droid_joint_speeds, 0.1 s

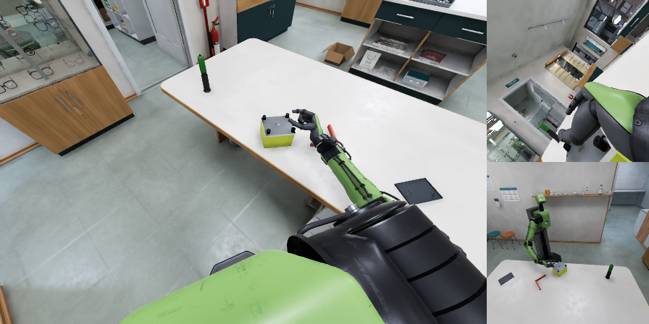R joints 1 43 67 31 128, 566 -436 931, 73 68 5, 67 -73 15, 20, tips 15 23 124, 15 71 126, 6 44 74, -10 40 66. Torso joints 692. Base. Head -22 56. Camera 116 -27 1435, 52 -21 -83, -38 -93 0

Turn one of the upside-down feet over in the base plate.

[-0.21, 0.01, -0.25, 0.11, 0.24, 0.80, 0.000, 0.000, 0.000, 0.000, 0.000, 0.000, 0.000, 0.000, 0.000, 0.000, 0.000, 0.000, 0.000, 0.000, 0.000, 0.00, 0.00, 0.00]
